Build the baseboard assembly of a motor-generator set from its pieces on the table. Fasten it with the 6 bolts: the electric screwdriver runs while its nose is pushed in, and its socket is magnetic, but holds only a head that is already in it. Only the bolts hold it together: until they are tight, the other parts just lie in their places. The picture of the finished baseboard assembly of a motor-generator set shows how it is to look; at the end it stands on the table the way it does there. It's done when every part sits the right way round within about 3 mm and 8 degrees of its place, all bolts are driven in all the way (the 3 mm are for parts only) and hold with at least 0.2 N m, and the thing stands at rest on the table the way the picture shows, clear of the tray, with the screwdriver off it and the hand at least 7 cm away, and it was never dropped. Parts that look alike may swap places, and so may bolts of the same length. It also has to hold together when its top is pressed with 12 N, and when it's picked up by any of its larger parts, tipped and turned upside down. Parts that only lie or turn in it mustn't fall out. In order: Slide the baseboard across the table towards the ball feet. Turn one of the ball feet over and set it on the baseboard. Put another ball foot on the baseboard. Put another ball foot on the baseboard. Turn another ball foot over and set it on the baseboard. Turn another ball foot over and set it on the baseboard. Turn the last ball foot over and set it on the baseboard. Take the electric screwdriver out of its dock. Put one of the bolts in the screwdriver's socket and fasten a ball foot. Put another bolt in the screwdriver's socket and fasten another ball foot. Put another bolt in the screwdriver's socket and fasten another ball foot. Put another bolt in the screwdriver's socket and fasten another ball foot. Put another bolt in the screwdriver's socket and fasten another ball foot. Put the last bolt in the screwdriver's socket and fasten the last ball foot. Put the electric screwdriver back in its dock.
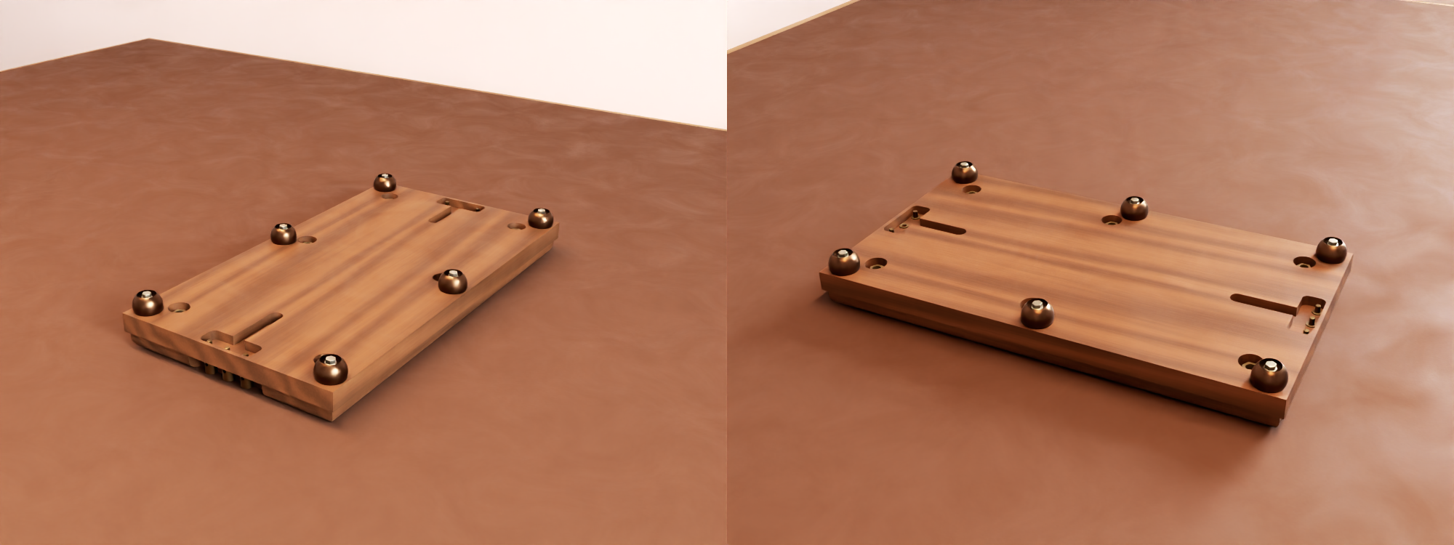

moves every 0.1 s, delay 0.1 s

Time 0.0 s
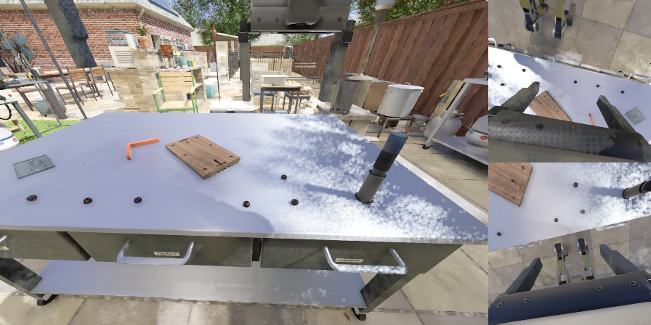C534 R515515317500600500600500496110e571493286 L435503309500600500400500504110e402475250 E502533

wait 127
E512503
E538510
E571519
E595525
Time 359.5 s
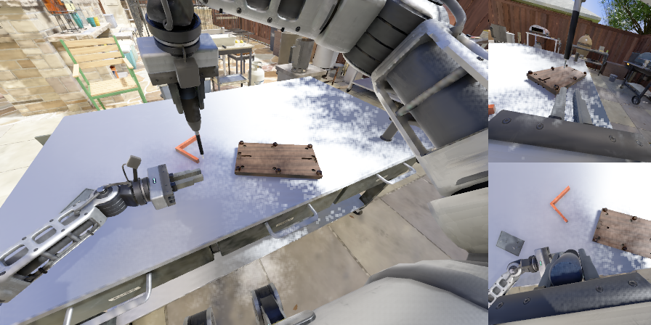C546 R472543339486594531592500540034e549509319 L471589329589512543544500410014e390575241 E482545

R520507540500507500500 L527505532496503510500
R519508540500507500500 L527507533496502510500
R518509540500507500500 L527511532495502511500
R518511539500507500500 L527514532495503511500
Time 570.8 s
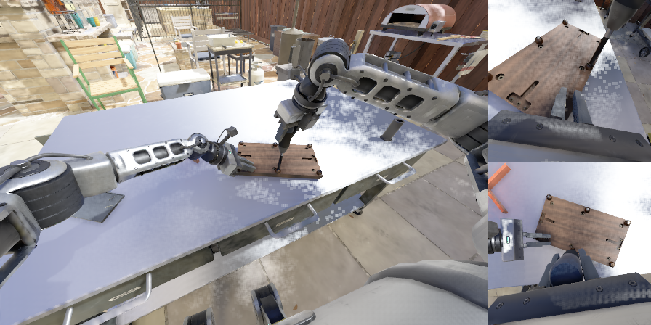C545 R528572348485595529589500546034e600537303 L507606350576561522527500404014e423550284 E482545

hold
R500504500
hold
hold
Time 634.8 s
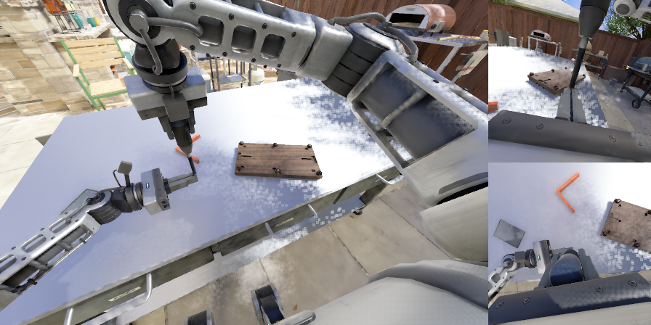C546 R464553325484594529588500548034e542517321 L465588324589505546546500411002e388576233 E482545

R500504500
R500504500
R500504500
R501503500
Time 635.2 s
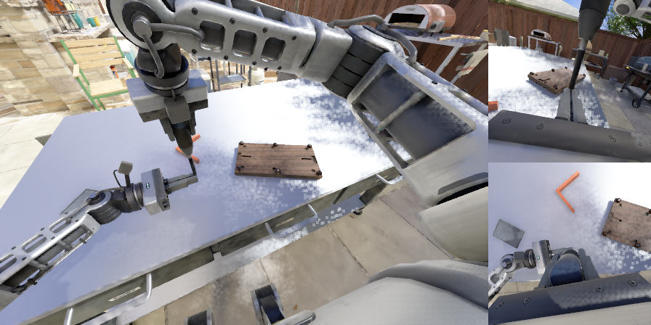C546 R464554325484595529588500548034e542518321 L465588324589506546546500411002e388576233 E482545

R501503500
R501504500
hold
R500503500
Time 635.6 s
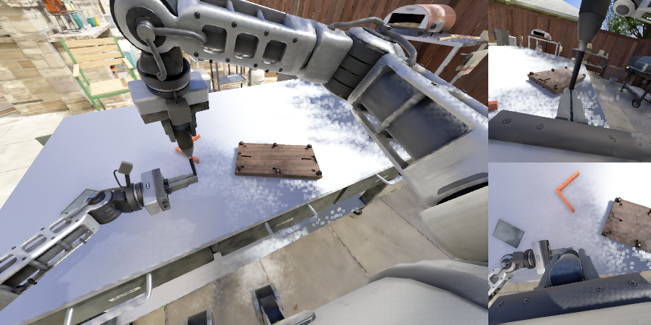C546 R464555325484594529588501548034e543518321 L465589324589506546546500411002e388576233 E482545

R500503500500500499500
L500497501500500499507
hold
hold
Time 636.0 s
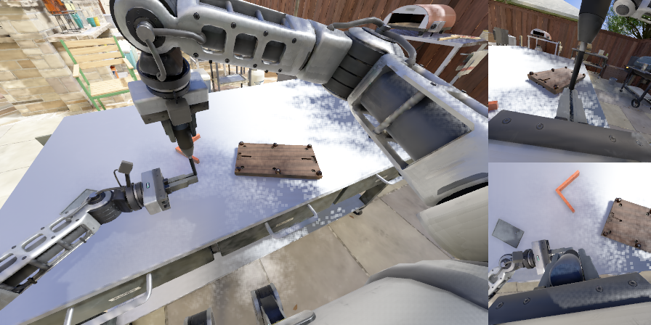C546 R464555325484594529588500548034e542518321 L465589324589506545545499411002e388576233 E482545

L500498500
L500498500501500500500
hold
hold
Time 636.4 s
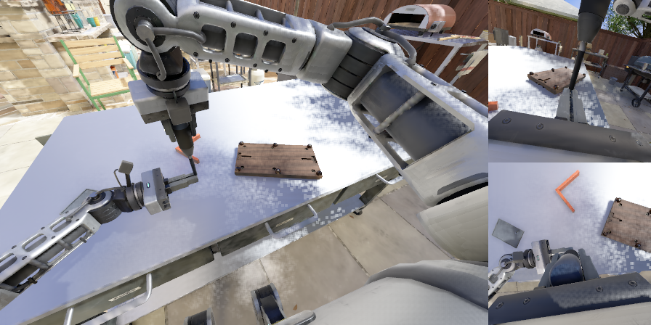C546 R464555326484595528588500548034e542518321 L465589324589506545546500411003e388576234 E482545

hold
hold
hold
hold
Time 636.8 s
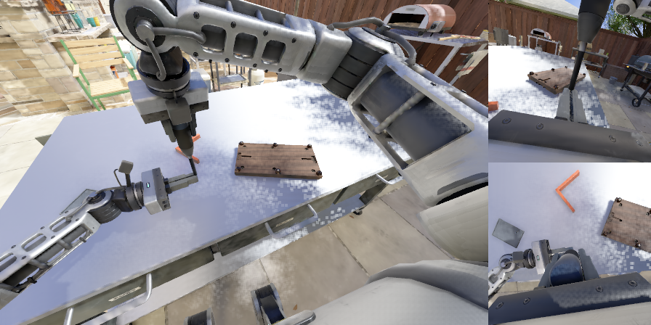C546 R464555325484595528588500548034e542518321 L465589324589506545545500411002e388576234 E482545

hold
hold
hold
hold
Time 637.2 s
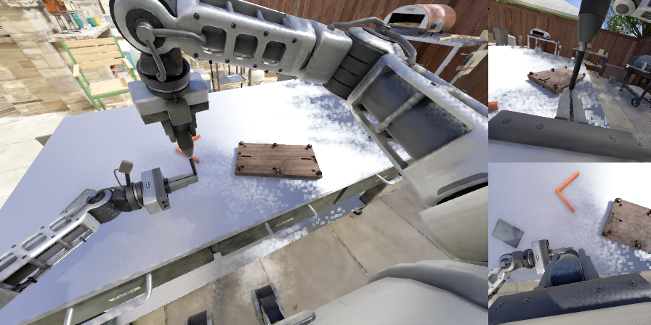C546 R464555325484594529588500548034e542518321 L465589324589506545545500411003e388576234 E482545

hold
hold
hold
hold
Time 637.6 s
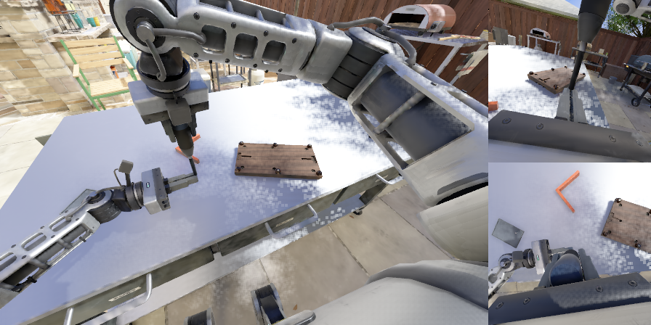C546 R464555325484595529588500548034e542518321 L465589324589506545545500411002e388576234 E482545

hold
hold
hold
hold
